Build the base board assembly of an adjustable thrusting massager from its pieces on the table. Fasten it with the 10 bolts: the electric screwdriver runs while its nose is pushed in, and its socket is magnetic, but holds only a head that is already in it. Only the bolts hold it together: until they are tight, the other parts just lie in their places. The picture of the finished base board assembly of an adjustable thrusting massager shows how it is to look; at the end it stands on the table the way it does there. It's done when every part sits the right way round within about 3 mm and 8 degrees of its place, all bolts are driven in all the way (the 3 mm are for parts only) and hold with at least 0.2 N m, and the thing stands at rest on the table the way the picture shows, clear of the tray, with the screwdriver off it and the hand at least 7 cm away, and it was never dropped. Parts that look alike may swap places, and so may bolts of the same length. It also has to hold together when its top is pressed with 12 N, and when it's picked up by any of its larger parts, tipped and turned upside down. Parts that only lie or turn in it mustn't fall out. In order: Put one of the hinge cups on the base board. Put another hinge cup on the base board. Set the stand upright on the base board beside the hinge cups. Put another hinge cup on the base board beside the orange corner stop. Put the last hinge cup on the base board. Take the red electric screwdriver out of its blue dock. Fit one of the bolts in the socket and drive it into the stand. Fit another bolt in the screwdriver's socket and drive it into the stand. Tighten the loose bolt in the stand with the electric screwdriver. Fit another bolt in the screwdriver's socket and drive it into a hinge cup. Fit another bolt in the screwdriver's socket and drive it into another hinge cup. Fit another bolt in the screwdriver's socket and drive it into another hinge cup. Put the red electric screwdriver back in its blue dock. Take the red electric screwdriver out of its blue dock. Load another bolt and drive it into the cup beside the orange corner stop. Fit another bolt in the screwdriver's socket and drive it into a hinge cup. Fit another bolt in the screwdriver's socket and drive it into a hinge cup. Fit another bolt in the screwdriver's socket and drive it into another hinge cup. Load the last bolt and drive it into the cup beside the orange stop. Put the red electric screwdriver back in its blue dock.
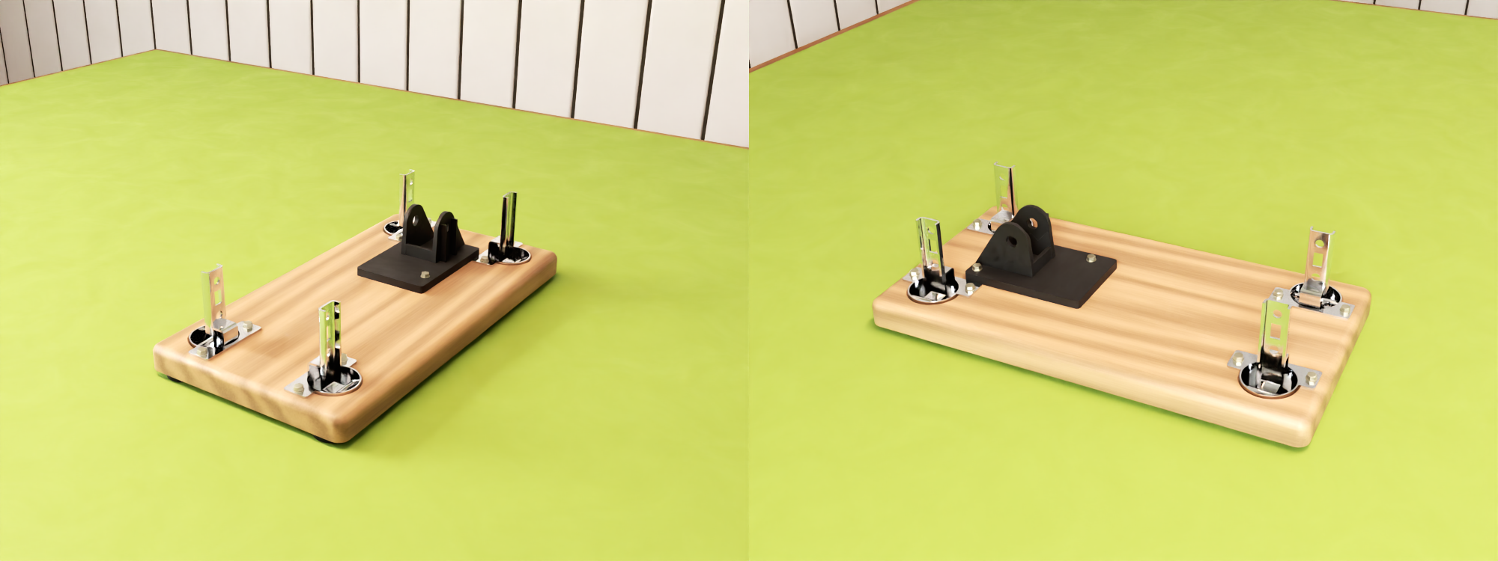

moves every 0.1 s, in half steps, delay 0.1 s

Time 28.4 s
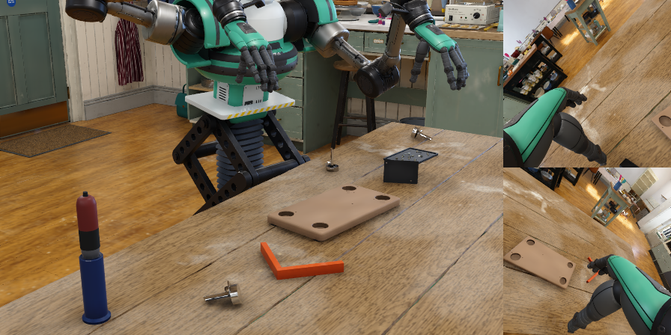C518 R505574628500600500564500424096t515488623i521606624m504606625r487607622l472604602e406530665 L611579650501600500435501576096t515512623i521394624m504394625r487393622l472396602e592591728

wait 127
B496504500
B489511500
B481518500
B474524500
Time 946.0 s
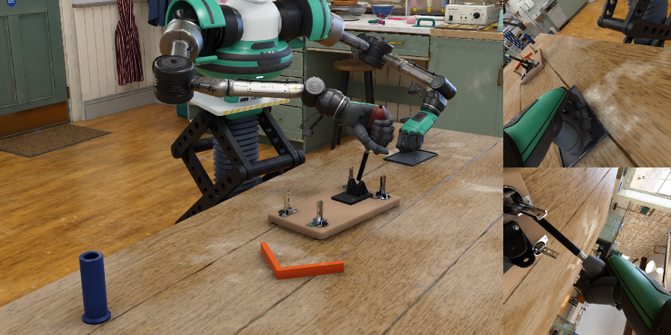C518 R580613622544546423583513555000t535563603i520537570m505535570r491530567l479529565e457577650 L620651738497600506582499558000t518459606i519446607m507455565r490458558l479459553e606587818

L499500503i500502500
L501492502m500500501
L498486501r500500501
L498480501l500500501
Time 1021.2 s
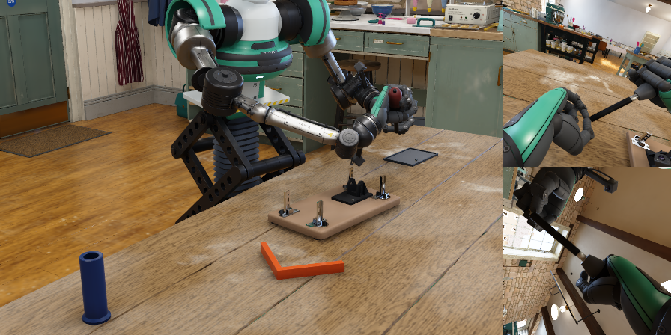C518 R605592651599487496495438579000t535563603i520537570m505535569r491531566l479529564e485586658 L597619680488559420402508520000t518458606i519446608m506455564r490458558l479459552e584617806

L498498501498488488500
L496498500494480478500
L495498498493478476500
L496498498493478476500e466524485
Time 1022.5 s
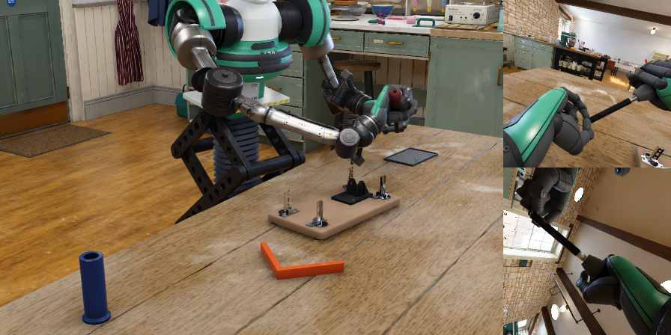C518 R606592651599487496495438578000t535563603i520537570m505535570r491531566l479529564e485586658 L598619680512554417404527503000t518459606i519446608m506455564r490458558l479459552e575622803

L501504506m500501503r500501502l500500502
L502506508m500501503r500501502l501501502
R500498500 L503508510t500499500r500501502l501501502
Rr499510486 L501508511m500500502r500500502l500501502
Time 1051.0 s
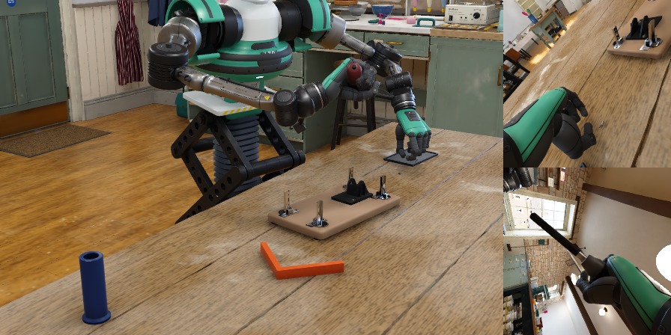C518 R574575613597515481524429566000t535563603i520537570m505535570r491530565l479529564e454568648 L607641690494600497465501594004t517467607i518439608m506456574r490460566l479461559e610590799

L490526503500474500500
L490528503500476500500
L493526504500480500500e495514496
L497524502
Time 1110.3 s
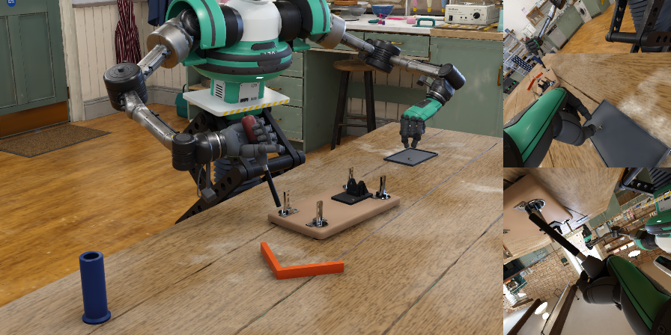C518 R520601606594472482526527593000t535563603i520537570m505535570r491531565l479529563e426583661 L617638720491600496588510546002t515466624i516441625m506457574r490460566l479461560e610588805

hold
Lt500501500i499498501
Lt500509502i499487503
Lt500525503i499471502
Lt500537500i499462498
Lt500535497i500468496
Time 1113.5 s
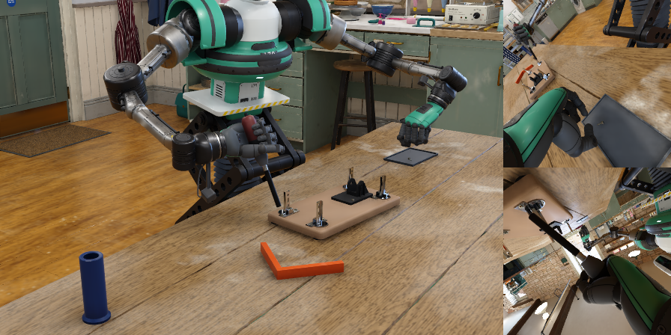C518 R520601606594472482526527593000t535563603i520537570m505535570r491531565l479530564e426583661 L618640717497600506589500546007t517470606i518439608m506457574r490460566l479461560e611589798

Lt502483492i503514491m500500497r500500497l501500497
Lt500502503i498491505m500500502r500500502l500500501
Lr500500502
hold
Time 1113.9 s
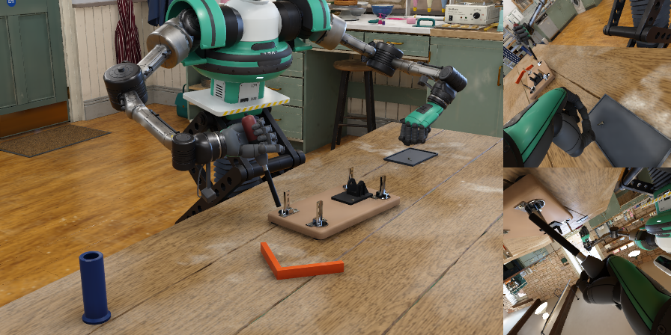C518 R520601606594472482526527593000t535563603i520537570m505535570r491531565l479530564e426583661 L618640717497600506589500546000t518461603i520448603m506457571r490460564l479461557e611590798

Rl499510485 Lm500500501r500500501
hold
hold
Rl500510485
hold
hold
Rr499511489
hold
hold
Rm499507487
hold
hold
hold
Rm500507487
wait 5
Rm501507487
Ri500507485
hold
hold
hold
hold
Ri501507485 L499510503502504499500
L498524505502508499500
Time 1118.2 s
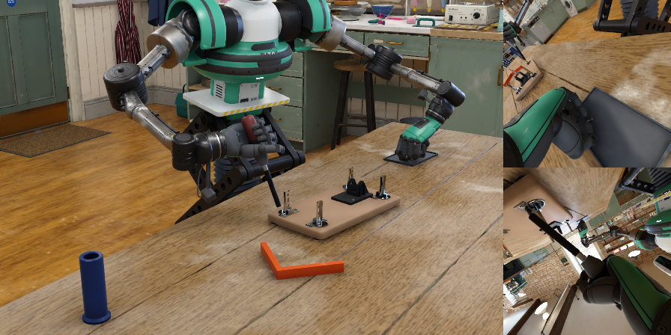C518 R520601606594472482526527593000t535563603i520537570m506535570r491531565l478529564e426583661 L617651718498600506592499540004t518467606i518439608m506457574r490460566l478461559e610592796

L501506502
L500498500i500499500
hold
hold
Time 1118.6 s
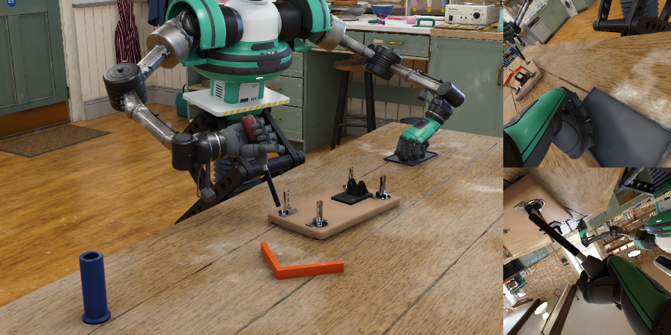C518 R520601607594472482526527593000t535563603i520537570m506535570r491531565l478529564e426583661 L617651718498600506592499540004t518467606i518439607m506457574r490460566l478461559e610592796

Rm499507487l500510484
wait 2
Lt500499500i500501500
hold
Rm500507487 L501500502t500497499i500503499m500500498r500499498l501500499
Lt500497499m500500497r500500497l501500497
Rl500510485 Lt500497499i500503499m500500497r500500497
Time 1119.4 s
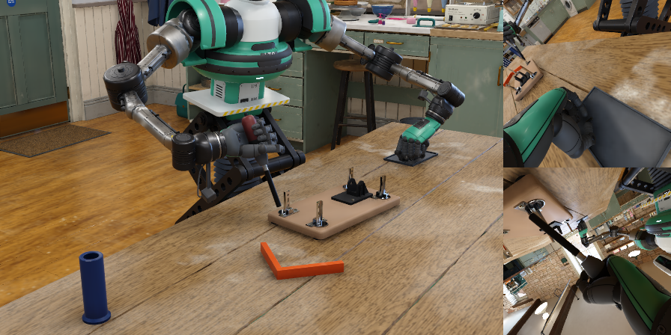C518 R520601606594472482526527593000t535563603i520537570m505535569r491531565l479529563e426583661 L617651718498600506592499540002t518466606i518440607m506457573r490460566l479461559e610592796

L498500501t500498499i500502499m500500497r500500497l500500498
Lt500498499m500500497r500500497l500500498
Li500501500m500500497r500500497l500500498
Rm501507487 Lt500499500i500501500m500500497r500500497l500499498
L500500500t500499500i500501500m500500497r499499498l500499498
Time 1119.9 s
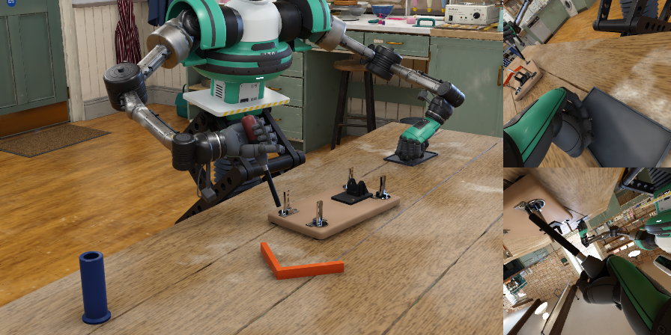C518 R520601606594472482526527593000t535563603i520537570m505535569r491531565l479529563e426583661 L617651718498600506592499540000t518462604i519443606m506457568r491460561l479460555e610592796

Li500501500m500499498
L500500500t500499500i500501500r500499499
Lt500499500i500502500r500499499
Ri500507486 Lt500498500r500499499
Rr499511490 Lr500499499
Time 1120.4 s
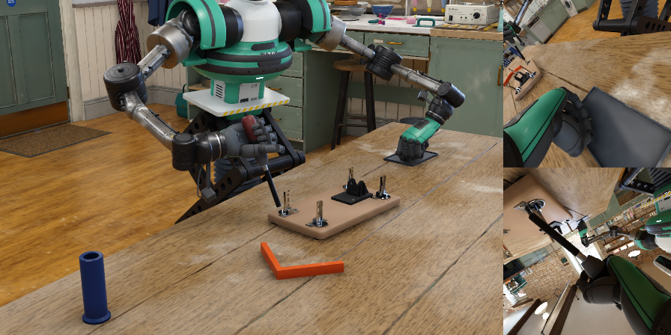C518 R520601606594472482526527593000t535563603i520537570m506535569r491531565l479529563e426583661 L617652718498600506592499540000t518460605i519445606m506456565r490459558l479459553e610592796

Lt500498500i500501500l500499499
Li500502500
Rm500507487 L500502500m500499499
Ri501507485 Lt500498499
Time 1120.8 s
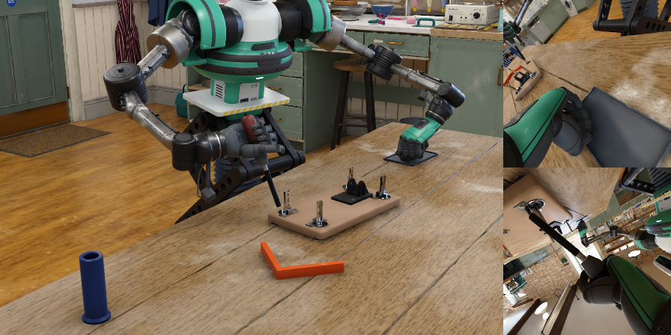C518 R520601606594472482526527593000t535563603i519537570m506535570r491531565l479529563e426583661 L617651718498600506592499540000t518459605i519445607m506456565r490458557l478458552e610592796

Li500502499
hold
L501500502
hold
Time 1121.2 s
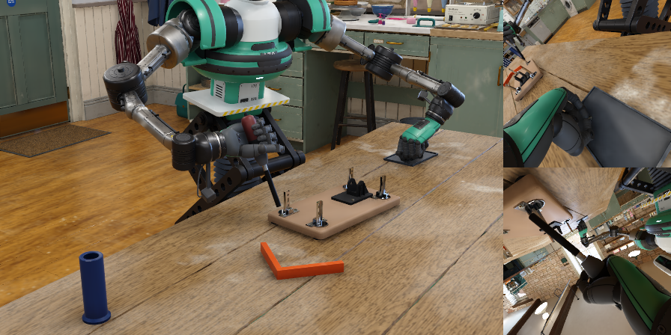C518 R520601607594472482526527593000t535563603i520537570m506535570r491531565l479529563e426583661 L617652718498600506592499540000t518459605i519446607m506455564r490458557l478458552e610592796

hold
hold
Rr499510489 L498502501
hold
Ri502507485
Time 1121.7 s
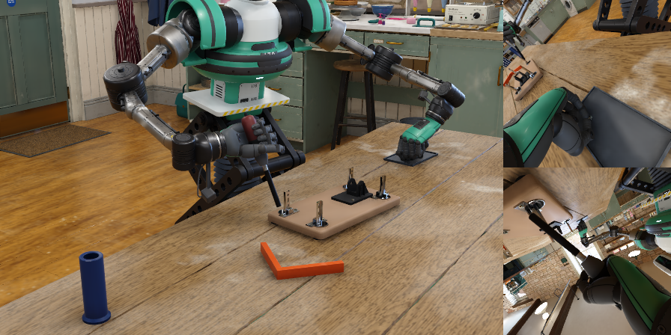C518 R520601606594472482526527593000t535563603i520537570m506535570r491531565l479529563e426583661 L617652718498600506592499540000t518459605i519446607m506455564r490458557l478458552e610592796

hold
Rm499507488 Le467554487
hold
L499500503m500500501
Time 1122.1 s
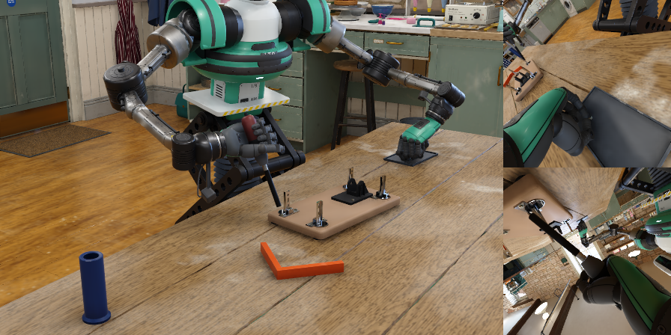C518 R520601606594472482526527593000t535563603i520537570m505535570r491531565l479529563e426583661 L617652717498600506592500540000t518459605i519446607m506455564r490458557l478458552e607596795

L501494502t500499500i500501500l500501501
Rr498511489 L501490502r500500501
Rm500507487 L501484502m500501501
Ri501507486 L500476500l501500501
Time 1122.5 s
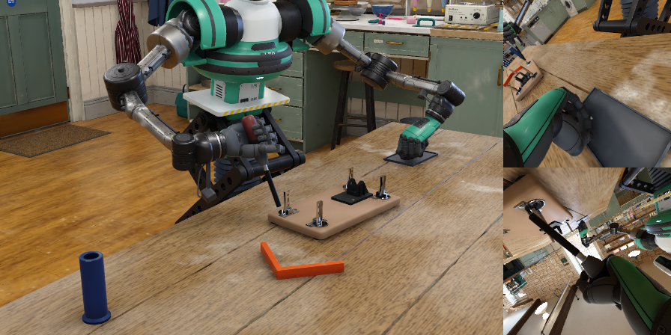C518 R520601607594472482526527593000t535563603i520537570m505535570r491531565l479529563e426583661 L617650718498600506592499540000t518459605i519446607m506455565r490458558l478459553e606599795

L498470501m500500502r500500501
L498476501
Lm500500501
Rr499511489 L500498500501500502500
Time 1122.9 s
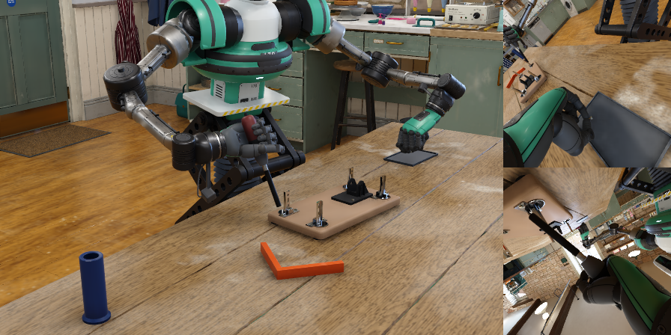C518 R520601606594472482526527593000t535563603i520537570m505535570r491531565l479529563e426583661 L617645718498600506592499540000t518459605i519446607m506456567r490458559l479459554e606597795

Rm501507487
hold
Lr500500501
Rl500510486 L501498502
hold
hold
L500500500
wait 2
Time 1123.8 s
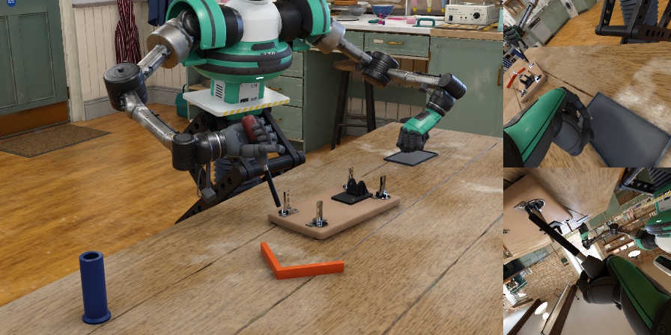C518 R520601606594472482526527593000t535563603i520537570m506535570r491531565l479530564e426583661 L617645718498600507592500540000t518459605i519446607m507456567r490458560l479459554e606597795

Rm500507487
hold
L500492500501498497500
L498480497501494497500m500500501
L496474493504486495500
L491480489508474493500
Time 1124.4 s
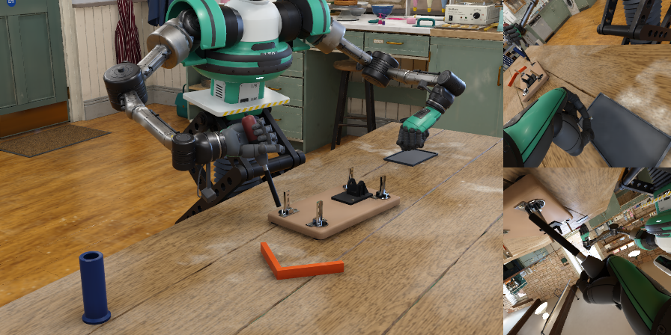C518 R520601606594472482526527593000t535563603i520537570m506535570r491531565l479530564e426583661 L617643717499600507590498543000t518459605i519446607m507456567r490458560l479459554e607597795

L489490485509468492500
Ri500507485 L489494485508466491500
Rl499510485 L491492484510464490500
L491490484510464490500
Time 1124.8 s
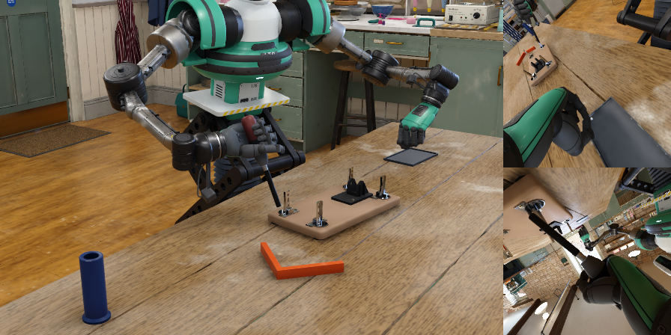C518 R520601606594472482526527593000t535563603i520537570m506535570r491531565l479530564e426583661 L615640714503599514578489562000t518459605i519446607m507456567r490458560l479459554e607597797

L491492484510464490500
Ri501507485m500507487 L491492484508464491500
Rl500510485 L491490484508464491500
L491492484508464491500
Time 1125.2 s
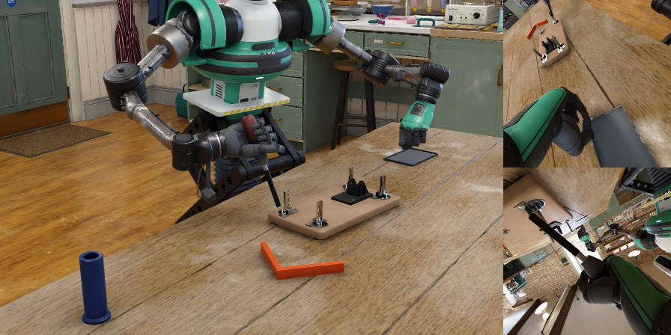C518 R520601606594472482526527593000t535563603i520537570m505535570r491531565l478529564e426583661 L613639711505597523557479579000t518459605i519446607m507456567r490458560l479459554e607597797

L491492484507464492500
L493492483503464494500
R500490500 L493490483501464493500
R498472501 L491490484499462494500
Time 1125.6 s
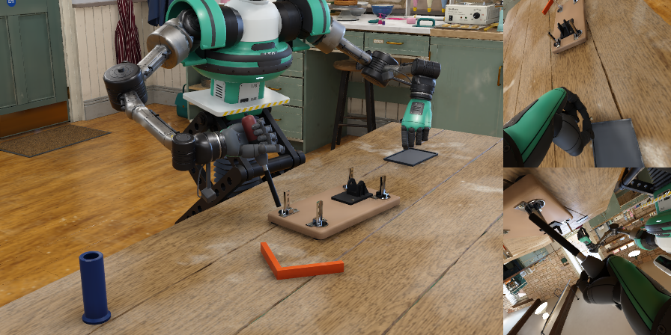C518 R520601606594472482526527593000t535563603i520537570m505535570r491531565l478529564e426583661 L612637707503596528533473590000t518459605i519446607m507456567r490458560l479459554e607597796

R498454501 L491490484497462495500
R498444501 L492490486494462497500
R502438503i502507485 L493490488492464498500
R506438503503500501500 L493490488489464497500
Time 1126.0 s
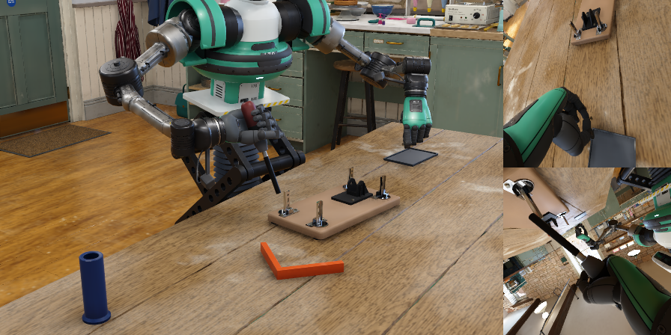C518 R520592606594472482526527593000t535563603i520537570m505535570r491531565l478529564e424580661 L610635704499597525506475597000t518459605i519446607m507456567r490458560l479459554e606598797

R519448510508500502500 L491490489487464498500
R541462516515500503500 L491490489486464499500
R559478524523502503500r499511490 L492492491486466499500
R569494528526502506500 L494492490486466499500
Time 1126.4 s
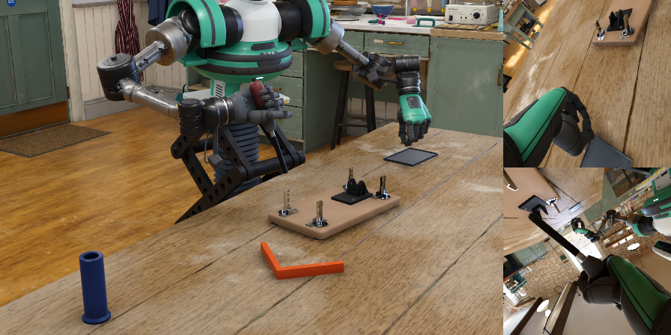C518 R526582609595475479526520595000t535563603i520537570m505535569r491531565l478529564e423577661 L608633701495599515480484597000t518459605i519446607m507456567r490458560l479459554e604600799

R570502529528502505500 L494492490484466500500
R568506530528502505500 L491492489482466501500
R567506529528504505500 L491492489481466499500e489512513
R567506529526504506500i501507485 L492492491479468500500
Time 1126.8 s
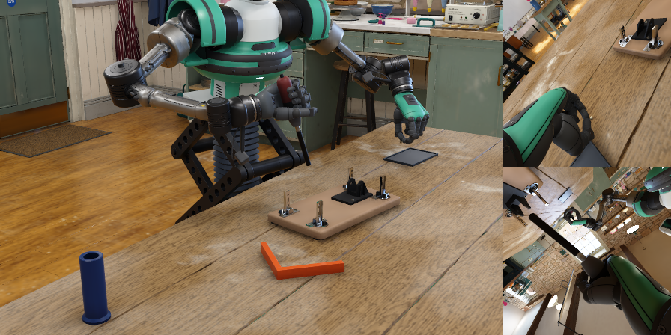C518 R541583614595482473527501596000t535563603i520537570m505535569r491531565l478529564e427580659 L607631698492600501456496590000t518459605i519446607m507456567r490458560l479459554e602603802

R570504529528502505500r499511489 L492494491479468503500
R570502529528502505500 L492492491480470505500
R570502529529502507500 L492492491478470506500
R570502529529502507500 L491492492475472505500
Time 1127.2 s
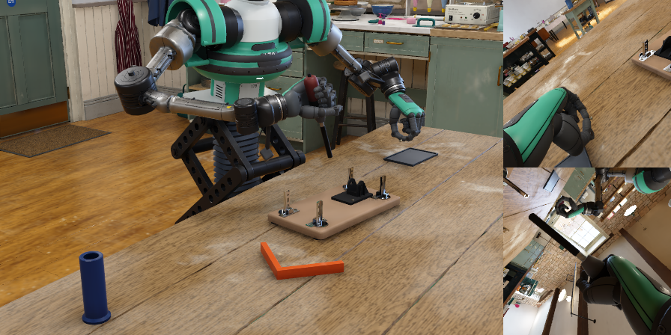C518 R556585620595491469529483594000t535563603i520537570m505535569r491531565l478529563e433585658 L605630695492598484437508577000t518459605i519446607m507456567r490458560l479459554e598606805

R570504529528502505500e539510492 L491494492473472506500
R571504531526504506500 L491494492472474507500
R571506531526504506500 L491494492472476507500
R571508531529502507500l500510485 L491494492472476507500
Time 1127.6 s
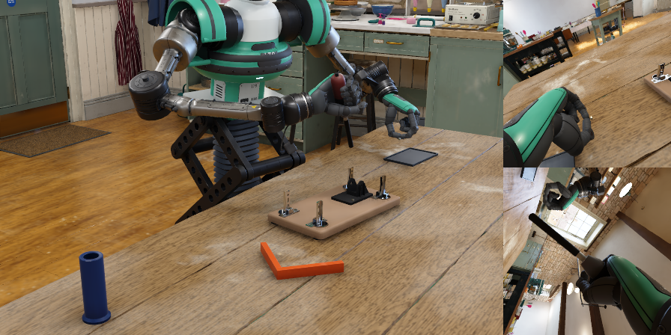C518 R571586626594501467532466588000t535563603i520537570m505535569r491531565l478529563e442587656 L603628692492593463422518560000t518459605i519446607m507456567r490458560l479459554e591611808

R571506528529502507500 L492494491472476507500
R573506527528502505500 L491496492470478508500
R572506526528504505500 L491496492470478508500
R571506528528504505500 L491496492470478508500
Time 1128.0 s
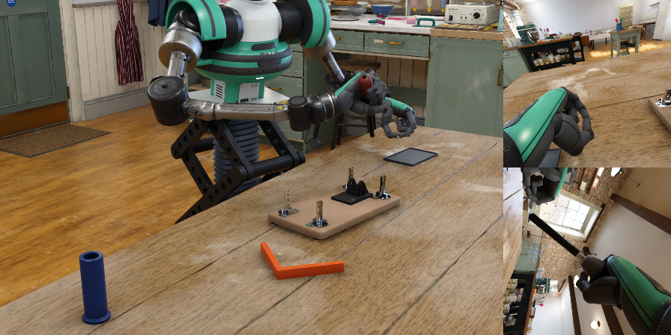C518 R586588632594511467534449579000t535563603i520537570m505535569r491531565l479529563e453591656 L601627690495582443412524542000t518459605i519446607m507456567r490458560l479459554e582617810

R565504530526502506500 L491494492469478506500
R557510532522502506500i500507486 L491496492469476506500
R546516532516502505500 L490496490470476508500
R530524536510502501500 L489496488472478507500e431522484
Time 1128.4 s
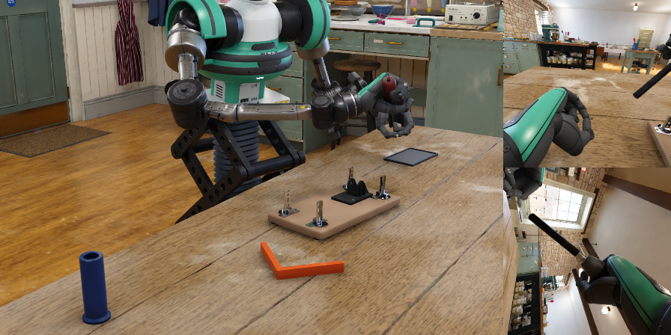C518 R600590638593520468537437569000t535563603i520537570m505535569r491531565l479529563e465593657 L600625687502567426406526521000t518459605i519446607m507456567r490458560l479459554e568624810

R518528536505500502500 L490490483476482507500
R510526534 L490480474486490503500
R505518525 L492480474494496501500
R501510513i501507485 L497488486
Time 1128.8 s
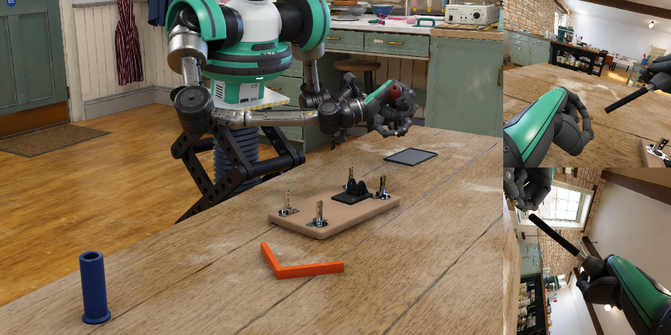C518 R603596645593521469537435566000t535563603i519537570m505535569r491531565l479529563e468598660 L598622682508556418403524507000t518459605i519446607m507456567r490458560l479459554e556628805

L498496497
L498498501
hold
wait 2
Lt501499500
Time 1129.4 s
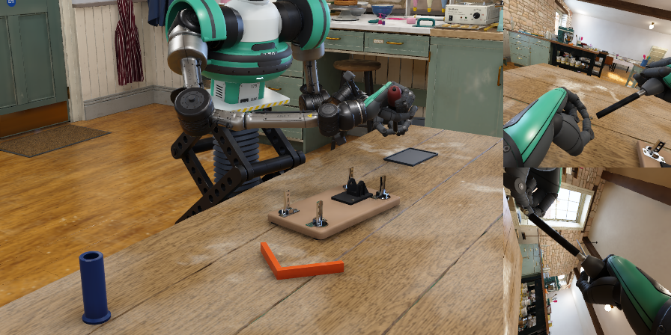C518 R603597646593521468537435566000t535563603i520537570m505535569r491531565l479529563e468599661 L598621681508556418403524507000t518459605i519446607m507456567r490458560l479459554e556628803

hold
Rr498511490
Ri502507486
hold
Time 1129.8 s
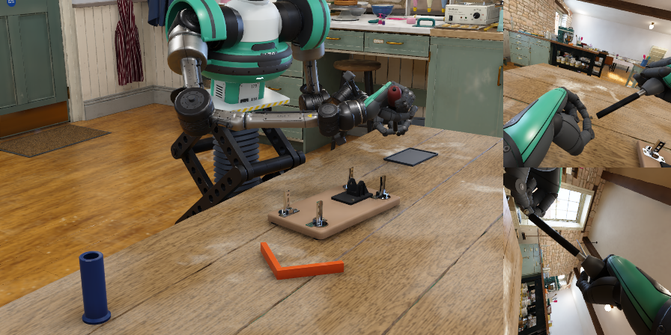C518 R603597646593521468537435566000t535563603i520537570m505535569r491531565l479529563e468599661 L598621681508556418403524507000t518459605i519446607m507456567r490458560l479459554e556628803

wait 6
Ri501507486
L498498501499496503500t500498499i501502499m500500499r500500499
Rr499511490 L498498501499492510500
L495498498498486517500i500503499m500500498r499500498l500500499e485504478
L495496498497480523500e493504472
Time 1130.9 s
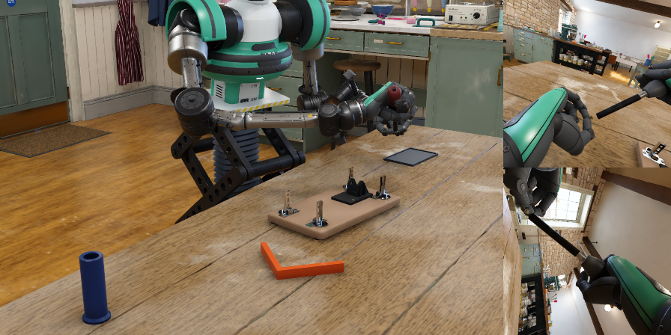C518 R603597646593521468537435566000t535563603i520537570m505535569r491531565l479529563e468599661 L598621681509556418402519503000t518459605i520446607m507456567r490458559l479459554e554628801

L495496496496478525500t500497499e498502469
Rm500507488 L495498496496478525500m500499499r500499499e506502469
L495498496497482520500e510500473
L496496498499490514500e511500480
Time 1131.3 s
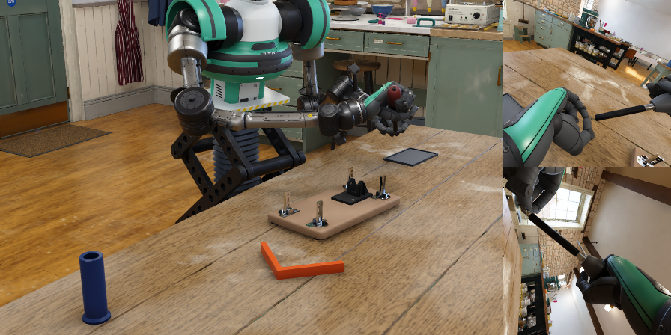C518 R603597646593521468537435566000t535563603i520537570m505535569r491531565l479529563e468599661 L597621681512555417401502487000t518459606i519446607m507455565r490458558l478459553e554629795

L498494497499494507500
L498496497
L498496497
Rr499511489l500510484 L499496498
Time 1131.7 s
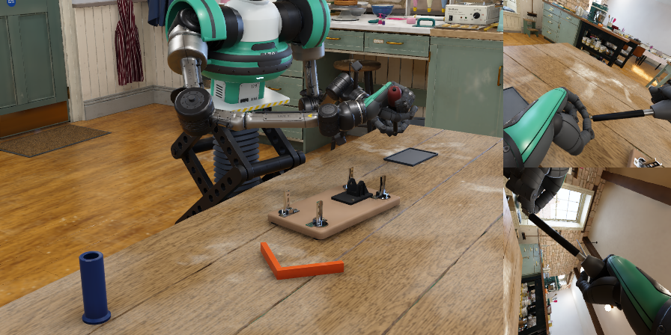C518 R603597646593521468537435566000t535563603i520537570m505535569r491531565l479529563e468599661 L596620680512555418401497483000t518459606i519446607m507455565r490457557l478459553e554629792

L499496498501504497500e514498504
L499496498501512490500
Ri500507485 L500498500501518486500t500497498
Rl500510485 L499498503502520483500
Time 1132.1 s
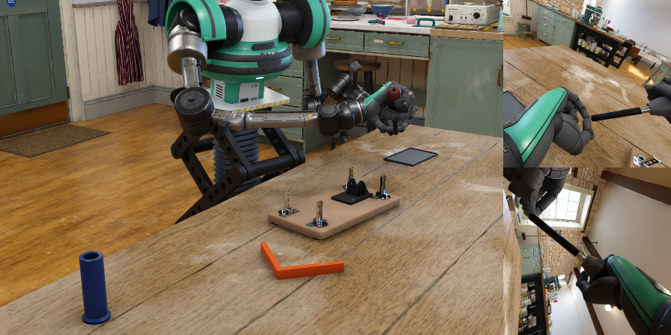C518 R603597646593521469537435566000t535563603i520537570m505535569r491531565l479529563e468599661 L596619679510555417401502489000t518459606i519446607m507455565r490457557l478459553e557629793

L501498502502516478500
L500498500501506469500
L500500500499498466500
L500500500498492464500
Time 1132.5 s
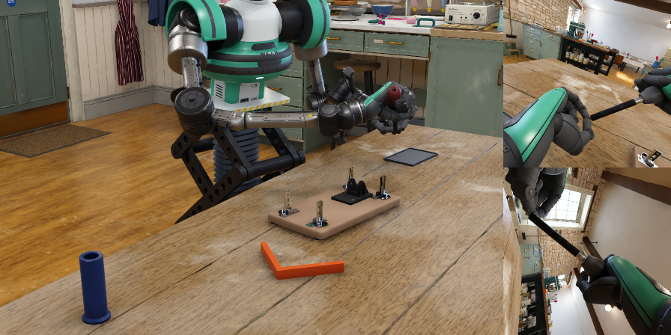C518 R603597646593521469537435566000t535563603i519537570m505535569r491531565l479529563e468599661 L597619679514554417402520497000t518459606i519446607m507455565r490457557l478459553e561627798

Ri501507486 L500500500495488466500
L497500499494484469500e484504493
L497500499495484475500
L499500498495486482500
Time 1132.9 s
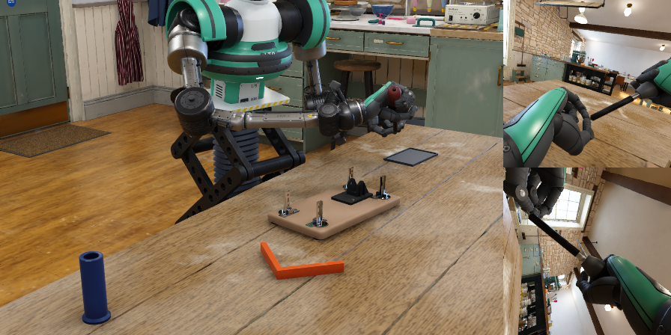C518 R603597646593521468537435566000t535563603i520537570m505535569r491531565l479529563e468599661 L597619679534547418410542487000t518459606i519446607m507455565r490457557l478459553e558628799

L500500500497494495500
Rr499511490 L503498501502508508500t501496498
L503498501506518519500
L503496501506524527500
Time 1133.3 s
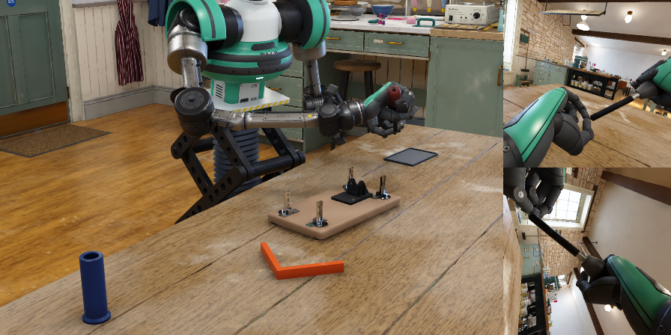C518 R603597646593521468537435567000t535563603i520537570m505535569r491531565l479529563e468599661 L597619679534546418410543487000t517459606i519446607m507455565r490457557l478459553e557628798

Rr498511490 L501496502507526528500
L501496502507526528500
Ri502507486 L503496501509524527500
L503498501509524527500
